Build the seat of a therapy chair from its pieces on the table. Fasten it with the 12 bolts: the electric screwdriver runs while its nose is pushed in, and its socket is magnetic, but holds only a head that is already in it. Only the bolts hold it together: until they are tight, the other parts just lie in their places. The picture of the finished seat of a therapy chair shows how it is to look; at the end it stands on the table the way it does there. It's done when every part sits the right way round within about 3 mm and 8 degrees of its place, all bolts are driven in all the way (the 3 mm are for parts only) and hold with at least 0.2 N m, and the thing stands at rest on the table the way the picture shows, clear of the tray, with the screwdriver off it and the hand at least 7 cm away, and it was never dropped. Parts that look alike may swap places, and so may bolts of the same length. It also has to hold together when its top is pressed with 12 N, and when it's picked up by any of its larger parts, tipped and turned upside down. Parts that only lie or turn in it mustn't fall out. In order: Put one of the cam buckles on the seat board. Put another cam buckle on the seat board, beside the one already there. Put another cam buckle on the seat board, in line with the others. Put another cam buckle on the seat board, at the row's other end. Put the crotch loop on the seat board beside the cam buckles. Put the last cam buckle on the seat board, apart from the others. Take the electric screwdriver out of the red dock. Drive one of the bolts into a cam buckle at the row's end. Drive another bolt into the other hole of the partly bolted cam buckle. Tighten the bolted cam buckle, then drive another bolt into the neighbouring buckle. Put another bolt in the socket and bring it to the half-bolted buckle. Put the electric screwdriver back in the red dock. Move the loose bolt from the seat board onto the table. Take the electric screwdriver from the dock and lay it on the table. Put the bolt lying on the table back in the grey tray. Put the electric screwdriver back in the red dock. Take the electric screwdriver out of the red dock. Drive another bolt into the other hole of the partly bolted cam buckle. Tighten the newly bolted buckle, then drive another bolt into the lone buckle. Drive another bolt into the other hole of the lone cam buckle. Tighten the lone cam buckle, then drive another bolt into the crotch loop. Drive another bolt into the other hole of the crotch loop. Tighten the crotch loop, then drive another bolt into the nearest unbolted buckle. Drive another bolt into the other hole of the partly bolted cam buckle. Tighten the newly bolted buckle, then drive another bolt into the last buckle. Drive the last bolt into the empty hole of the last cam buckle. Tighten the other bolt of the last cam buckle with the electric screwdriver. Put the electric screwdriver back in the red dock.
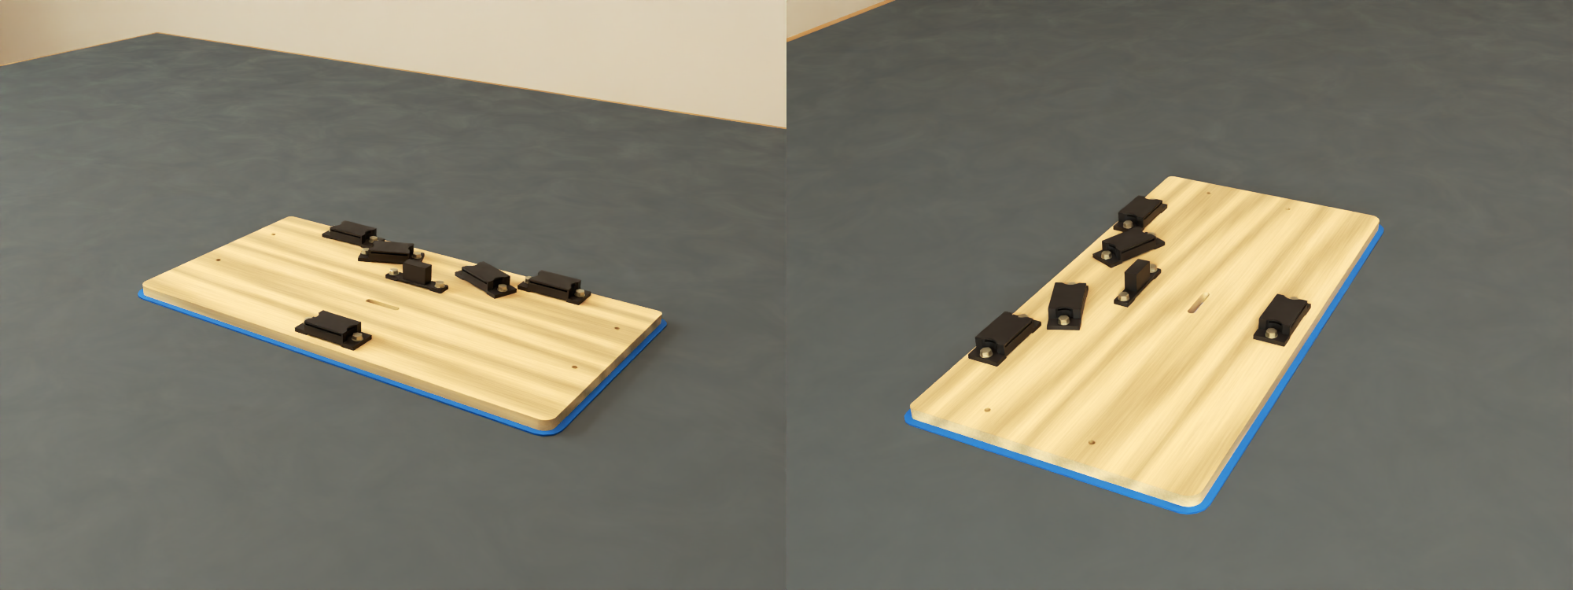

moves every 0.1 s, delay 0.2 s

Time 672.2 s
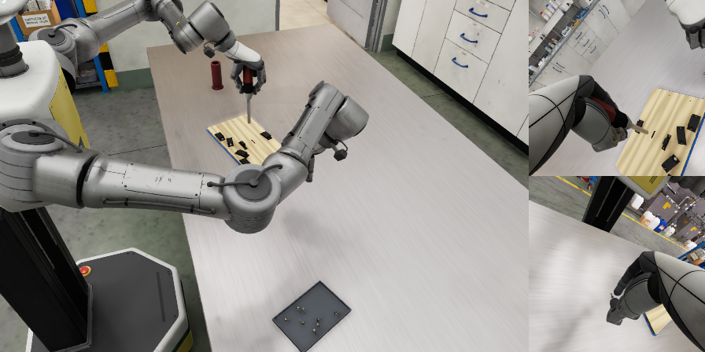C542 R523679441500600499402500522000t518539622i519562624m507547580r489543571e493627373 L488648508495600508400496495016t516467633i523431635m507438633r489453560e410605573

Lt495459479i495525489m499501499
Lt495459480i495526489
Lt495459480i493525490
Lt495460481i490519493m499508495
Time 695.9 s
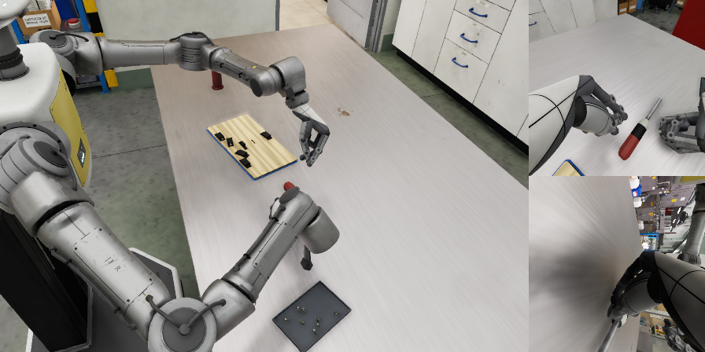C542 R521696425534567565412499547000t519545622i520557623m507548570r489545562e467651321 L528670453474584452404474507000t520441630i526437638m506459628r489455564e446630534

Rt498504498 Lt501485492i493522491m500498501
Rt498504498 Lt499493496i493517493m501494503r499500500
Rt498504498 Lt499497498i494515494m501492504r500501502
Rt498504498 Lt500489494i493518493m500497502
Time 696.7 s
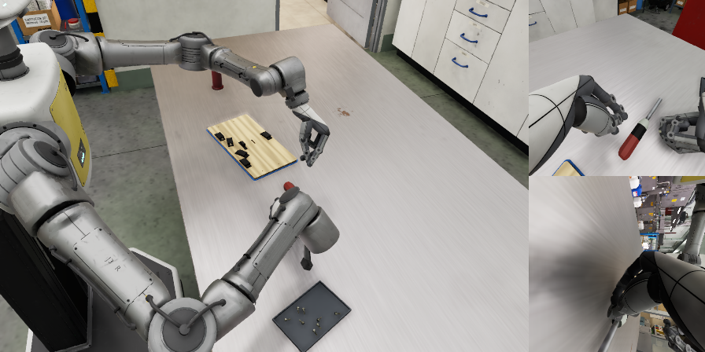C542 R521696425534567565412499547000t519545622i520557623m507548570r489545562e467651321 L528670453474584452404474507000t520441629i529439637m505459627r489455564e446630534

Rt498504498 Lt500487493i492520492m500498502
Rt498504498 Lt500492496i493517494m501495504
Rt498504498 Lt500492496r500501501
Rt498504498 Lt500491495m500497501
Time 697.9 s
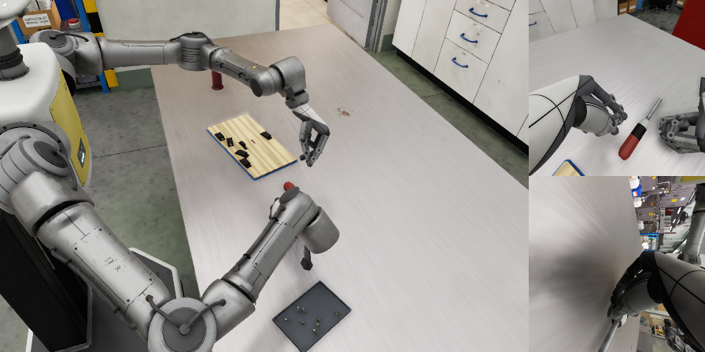C542 R521696425534567565412499547000t519545622i520557623m507548570r489545562e467651321 L528670453474584452404474507000t520441630i527438637m505460627r489455564e446630534

Rt498504498 Lt500490495i495520493m501496503r500500499
Rt498504498 Lt500491495i493517493m501495503r500501501
Rt498504498 Lt500490495m500498502
Rt498504498 Lt499497499i494512495m500495503r500500502
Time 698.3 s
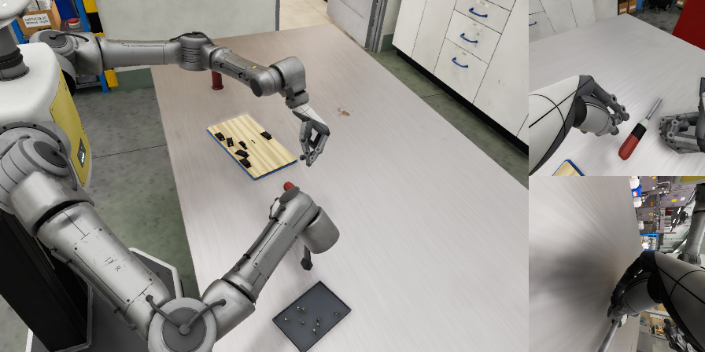C542 R521696425534567565412499547000t519545622i520557623m507548570r489545562e467651321 L528670453474584452404474507000t520441630i530441637m506457629r489455562e446630534

Rt498504498 Lt500490495i492516494m500499501
Rt498504499 Lt500487492i492517493m500501499
Rt498504499 Lt500487493
Rt498504498 Lt500489494i494519493m500500499
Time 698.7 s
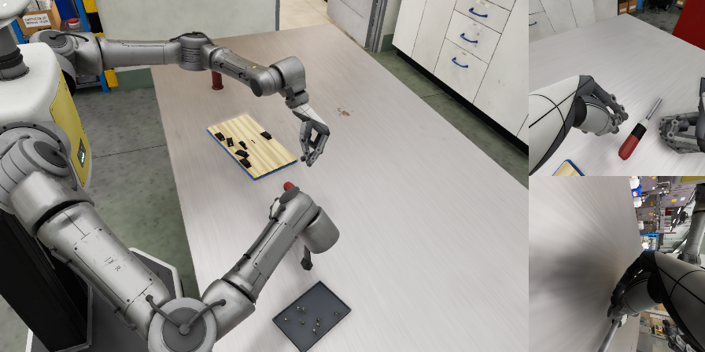C542 R521696425534567565412499547000t519545622i520557623m507548570r489545562e467651321 L528670453474584452404474507000t520442630i528439637m506456630r489455564e446630534

Rt498504498 Lt501483491i493522491m500502499
Rt498504498 Lt501483490r500500499
Rt498504498 Lt502480488i492523490m500504498
Rt498504498 Lt501481488m500502498
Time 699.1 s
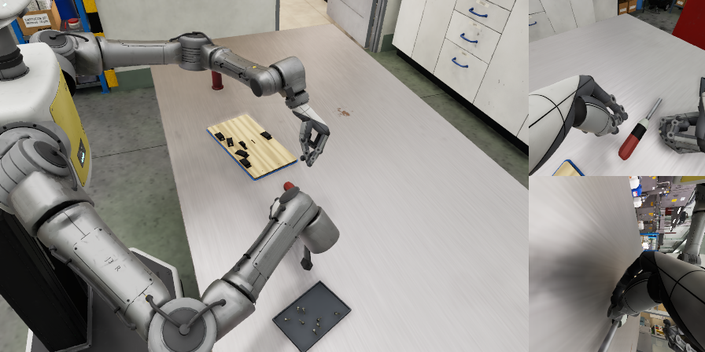C542 R521696425534567565412499547000t519545622i520557623m507548570r489545562e467651321 L528670453474584452404474507000t520442630i528440637m505458628r489455564e446630534

Rt498504498 Lt502480488r500500499
Rt498504498 Lt501482489i491520491
Rt498504498 Lt502480487i490521490m500501499
Rt498504498 Lt502480487m500502499
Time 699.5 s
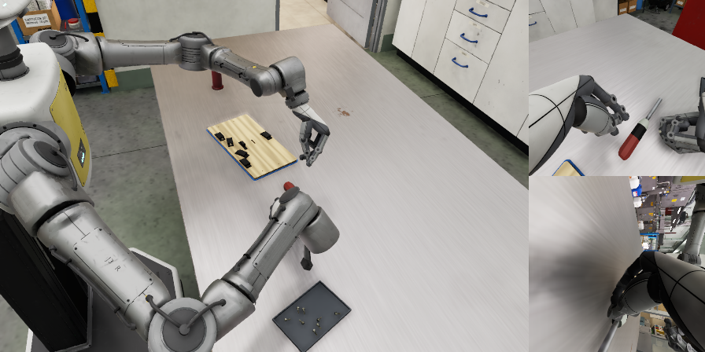C542 R521696425534567565412499547000t519545622i520557623m507548570r489545562e467651321 L528670453474584452404474507000t520440629i530441637m505459627r489455563e446630534

Rt498504498 Lt502478486i491525489
Rt498504498 Lt502477485i490524489m499503499r500499499
Rt498504498 Lt502479487i490522490m500502499
Rt498504498 Lt501485491i492520491m500498501
Rt498504498 Lt500491495i492517493m501496502r500501501
Rt498504498 Lt500489494i491515494m500497502
Rt498504498 Lt500486492i491515493m500501500
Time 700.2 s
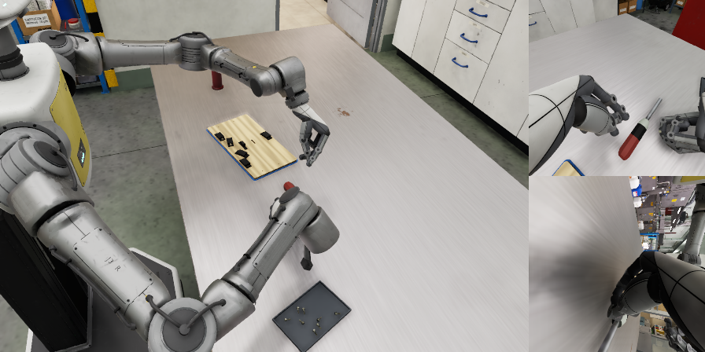C542 R521696425534567565412499547000t519545622i520557623m507548570r489545562e467651321 L528670453474584452404474507000t521439628i531444635m505459627r489454562e446630534

Rt498504498 Lt500489494i492517493m500499501r500500501
Rt498504498 Lt500486492i492519492m500501500
Rt498504499 Lt500488493i492518493
Rt498504499 Lt500489494i492517493m500499500
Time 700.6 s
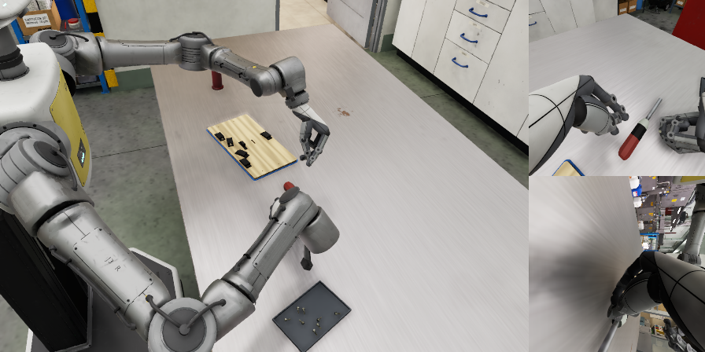C542 R521696425534567565412499547000t519545622i520557623m507548570r489545562e467651321 L528670453474584452404474507000t521439629i529441637m505458628r489455563e446630534

Rt498504498 Lt500492496i492512495m500498501
Rt498504498 Lt500492495i492514494
Rt498504498 Lt500489493i492515493m500499500
Rt498504498 Lt500490494
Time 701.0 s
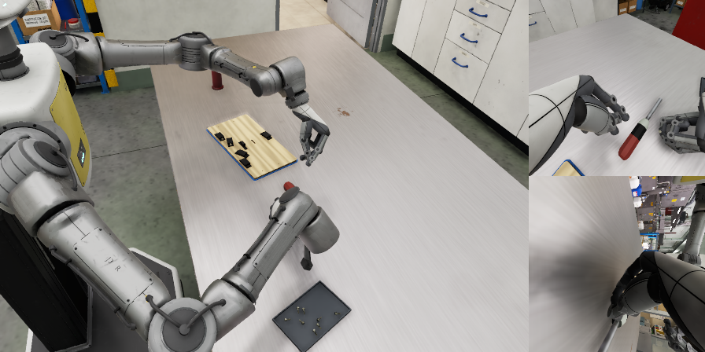C542 R521696425534567565412499547000t519545622i520557623m507548570r489545562e467651321 L528670453474584452404474507000t521439629i530443636m505458628r489455563e446630534

Rt498504498 Lt501483490i491521491m500503498
Rt498504498 Lt502478485i490523489m499506496r500500499
Rt498504498 Lt501480487i490522490m500504498
Rt498504498 Lt500489493i491516493m500498501
Rt498504498 Lt499493496i492514494m500495503
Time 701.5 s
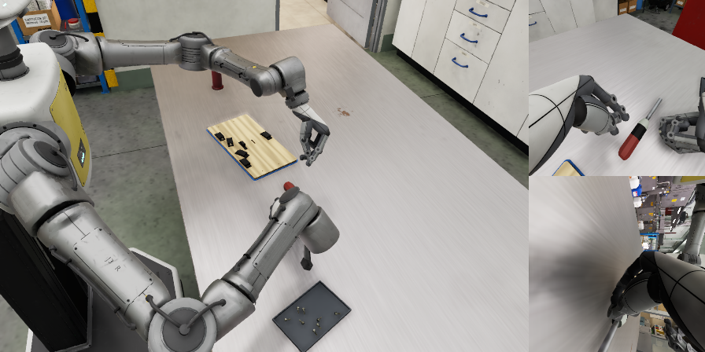C542 R521696425534567565412499547000t519545622i520557623m507548570r489545562e467651321 L528670453474584452404474507000t521438628i530443636m505461626r489455563e446630534

Rt498504498 Lt500490494i492517493m500497502r500500501
Rt498504498 Lt501484489i491522490m500502499
Rt498504498 Lt501482487i491523489m500505497r500499500
Rt498504498 Lt501484489i491521490m500503498r500500499
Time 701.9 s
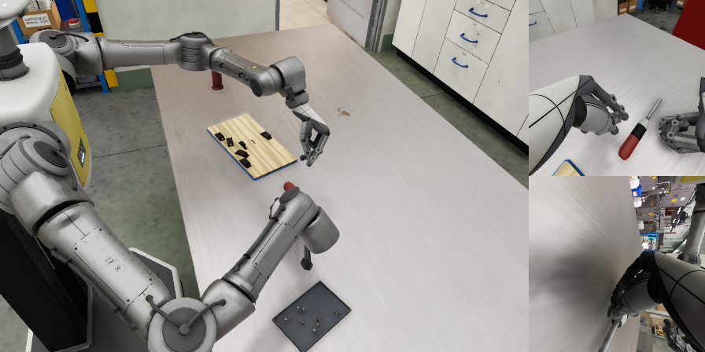C542 R521696425534567565412499547000t519545622i520557623m507548570r489545562e467651321 L528670453474584452404474507000t521438628i529441637m505457628r489455563e446630534

Rt498504498 Lt501481487i490520490m500503498r500500499
Rt498504498 Lt501480487i490522490r500500499
Rt498504498 Lt501480487
Rt498504498 Lt501483489i490520491m499500500
Rt498504498 Lt500489493i491517492m500497502
Rt498504498 Lt499493496i492515494m500495503r500500501
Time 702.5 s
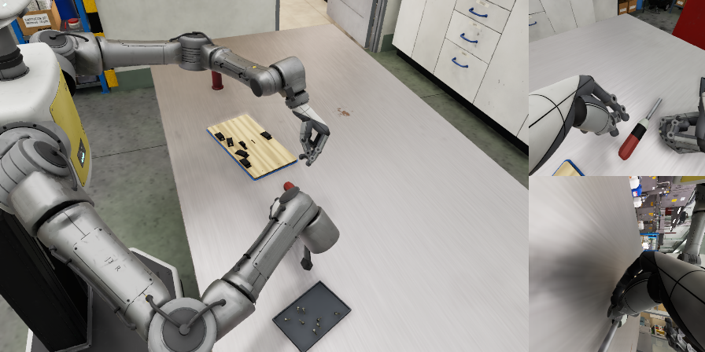C542 R521696425534567565412499547000t519545622i520557623m507548570r489545562e467651321 L528670453474584452404474507000t521437627i530443636m505461626r489454562e446630534

Rt498504499 Lt499497498i493513495m501494504
Rt498504499 Lt500490494i492519492m500499501r500501501
Rt498504498 Lt501484490i491521491m500503498
Rt498504498 Lt500488493i492519492m500502499
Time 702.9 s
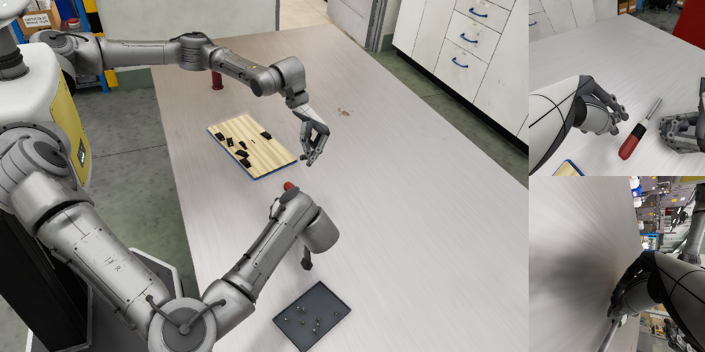C542 R521696425534567565412499547000t519545622i520557623m507548570r489545562e467651321 L528670453474584452404474507000t521438628i530442637m505457629r489454563e446630534

Rt498504498 Lt499493496i493517493m500499500
Rt498504498 Lt500488493i492520492m500501500
R499495500t498504498 Lt501484490i491521490m500502498
R499491500t498504498 Lt500486492i491518492m500502499r500499500
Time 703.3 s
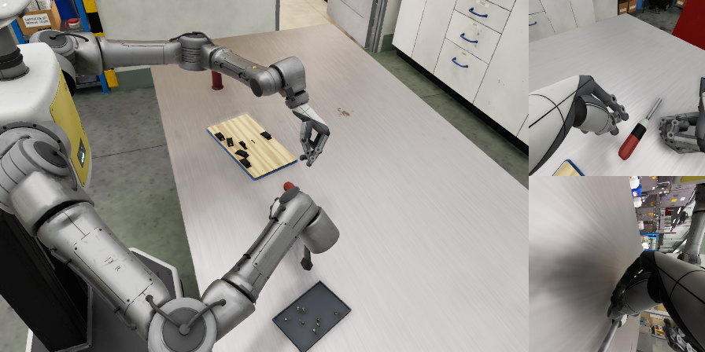C542 R521696425534567565412499547000t519545622i520557623m507548570r489545562e467651321 L528670453474584452404474507000t521437628i530442637m505458628r489455563e446630534

R500485499497500502500t498504498 Lt500491495i491513494m500499501
R501481497492500504500t498504498 Lt500488492i491516493m500500501
R504480493486500507500t498504498 Lt499492495i492513494m500499501
R506482489481501510500t498504498 Lt499493495m500499500r500501500
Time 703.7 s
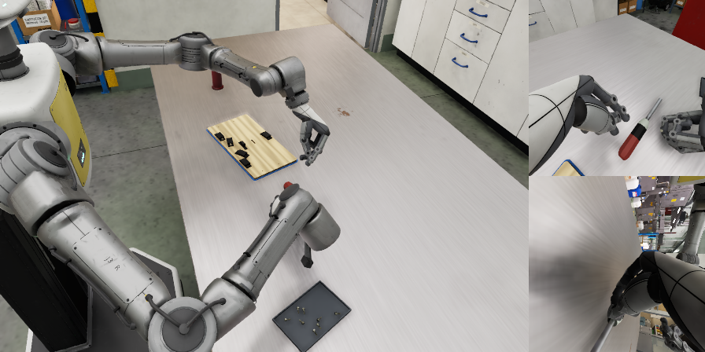C542 R521692424533570563412499547000t519545622i520557623m507548570r489545562e469646321 L528670453474584452404474507000t521437628i530444636m505458628r489454563e446630534

R507484487479506513500t498504498 Lt500491495i492517493m500500499
R507486488479511513500t498504498 Lt501485491i491518492m500503498
R506488489481515513500t498504498 Lt502479486i490522490m499506496r500499499
R505490489483518513500t498504498 Lt500487492i491519492m500502499
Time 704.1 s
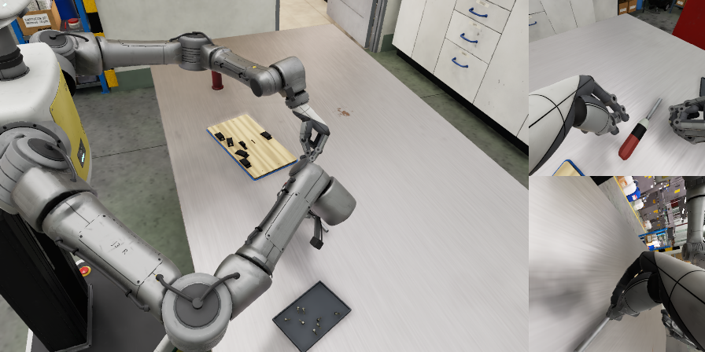C542 R524686418523589540415499553000t519545622i520557623m507548570r489545562e476635326 L529670453474584452404474507000t521437627i529442636m505458628r489455563e446630534

R505491488485520513500t498504499e508483507 Lt499494496i492513494m500497502
R505492487487522512500t498504499 Lt499498499i492510496m501494504r500501501
R506493485489523512500t498504498 Lt499492496i492512495m500497502
R506494484492525511500t498504498 Lt500487492i492517492m500501499
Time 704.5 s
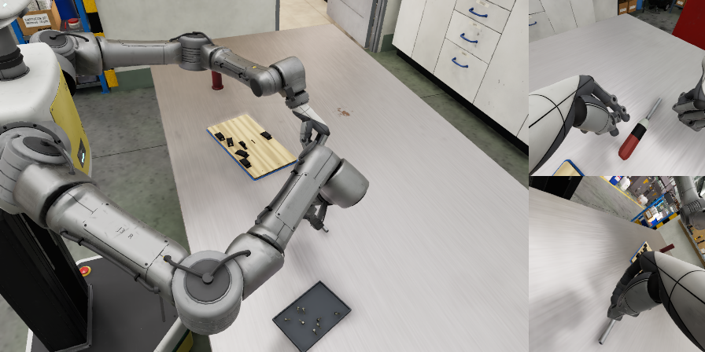C542 R526682411511599512433499574000t519545622i520557623m507548570r489545562e479628328 L529670453474584452404474507000t521437628i530445636m505459628r489454562e446630534

R505495483495526508500t498504498 Lt499495497i493514494m500498500
R505495482497527505500t498504498 Lt499494497m500499501r500500501
R504495481498528502500t498504498e485489478 Lt500488492i491515493m500501499
R503497480500528500500t498504498 Lt501484490i491519492m500504498r500499500
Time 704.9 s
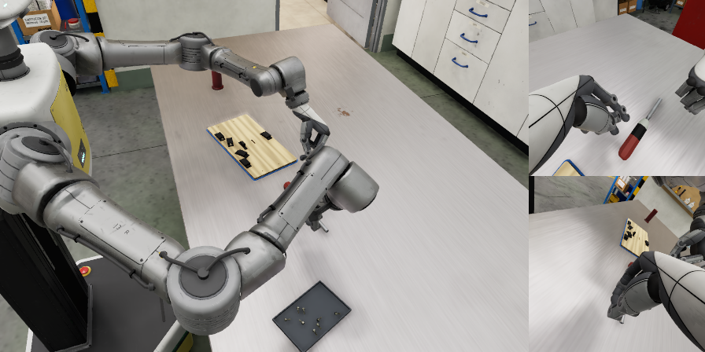C542 R529681403497600499466500594000t519545622i520557623m507548570r489545562e476624322 L529670453474584452404474507000t521437628i530445635m505458628r489455563e446630534

R503499480501528500500t498504498 Lt500489493i492516493m500501499
R503500480500529500500t498504498 Lt500488493i492517493r500500499
R502500481500529499500t498504498 Lt499492495i492516493m500498501
R501501480500528499500t498504498 Lt500490494i492517493m500499501
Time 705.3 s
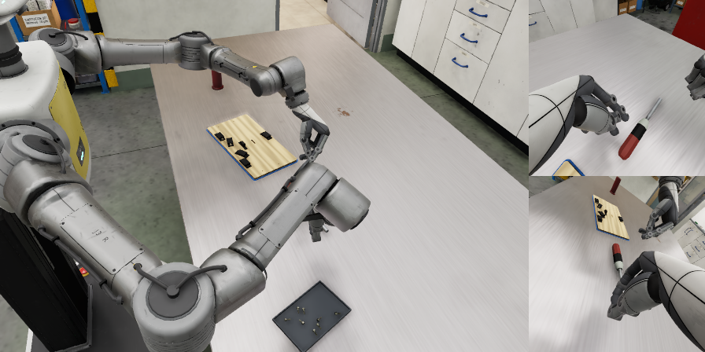C542 R531680394495600500509501600000t519545622i520557623m507548570r489545562e467619311 L528670453474584452404474507000t521437627i529443636m505459627r489454563e446629534

R500502480500528499500t498504498 Lt500489493
R500503480500529499500t498504499e483490485 Lt500489493m500501500
R500505480500529499500t498504499 Lt499492495i492515493m500499500
R500506480500528499500t498504498 Lt499493496m500499501
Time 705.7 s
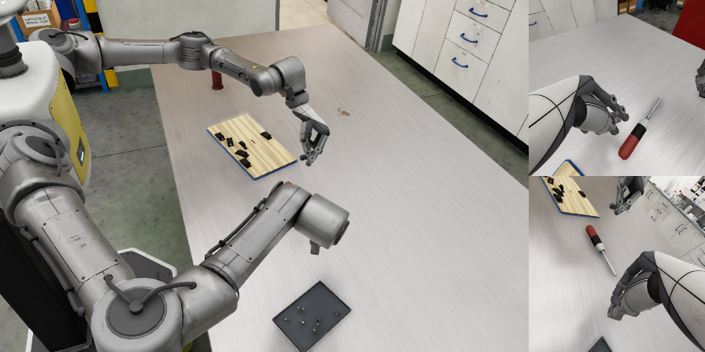C542 R531681385495600501551501586000t519545622i520557623m507548570r489545562e458614303 L528670453474584452404474507000t521437628i530443636m505458628r489455563e446629534

R499508479500528499500t498503498 Lt500490494i492516493m500499500
R499510479500529499500t498503498 Lt501485490i492520491m500503498
R499511480500529499500t498503499 Lt500486491i492520491m500503498
R500511481500529500500t498504499 Lt500486491
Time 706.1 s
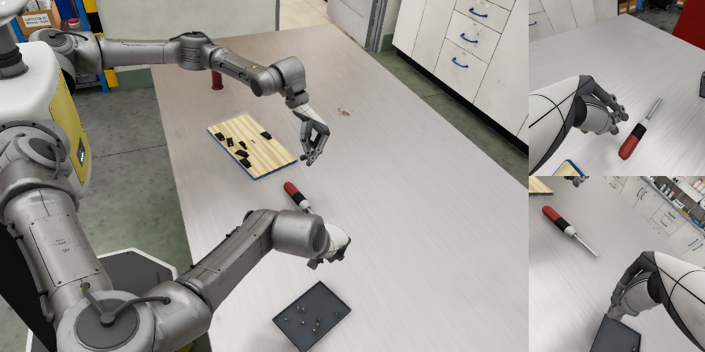C542 R532684376497600503582501557000t519545622i520557623m507548570r489545562e452614298 L528670453474584452404474507000t521436627i529442636m505458628r489455563e446629534

R500512481500528500500t498504499 Lt500487492i492520491m499500500
R499513481499527499500t498504498 Lt500489493i492519492m500499501
R498513484499524499500t498504498 Lt499495497i493516494m500496503
R499513488499518500500t498504498 Lt498503502i495511496m501493505r500500501
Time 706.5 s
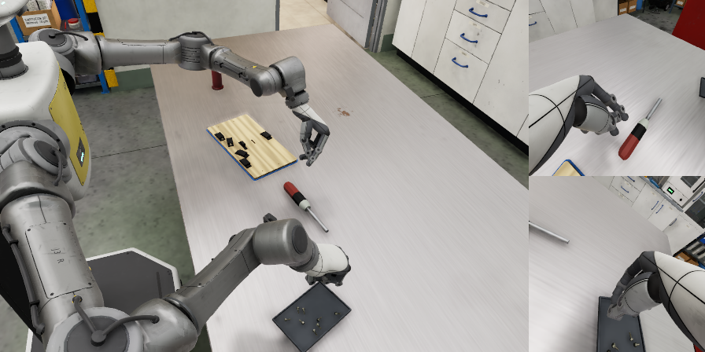C542 R532690368498600505598501518000t519546622i520557623m507548570r489545562e449620296 L529670453474584452404474507000t521436627i529442636m505459627r489455563e446629534

R499512493499510500500t498504499e504510503 Lt499496498i493516494m500496502
R499511497t498504499 Lt499495497m500499500
R499507499t498504498 Lt498500499i494512495m500499500r500500501
R498504500t498503498 Lt499494496i493515493m500501499
